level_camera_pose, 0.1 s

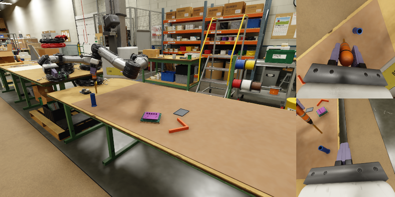R -698 231 1196, 69 50 -53, -62 0 -79, 0. L -420 223 1215, -32 95 -3, -8 0 100, 31. Base. Camera 537, -1 35 94, 100 2 0
R325558549569550447438500421000 L395556554468595497492500600031 B500500500

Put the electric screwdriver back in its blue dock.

R325558549568550447438500421000 L387556564467594501504500600000
